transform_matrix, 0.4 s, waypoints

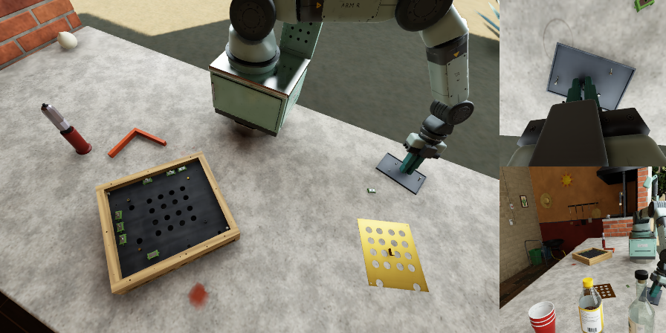R -30 572 19, 33 7 -94, 19 -98 0, 11. Camera 604 231 644, -51 -19 -84, -44 89 6
matrix: 0.924 0.188 0.334 -0.030 0.175 -0.982 0.068 0.572 0.341 -0.004 -0.940 0.019; gripper: 0.011

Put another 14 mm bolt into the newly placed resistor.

matrix: 0.879 0.180 0.441 -0.031 0.161 -0.984 0.082 0.571 0.448 -0.001 -0.894 0.049
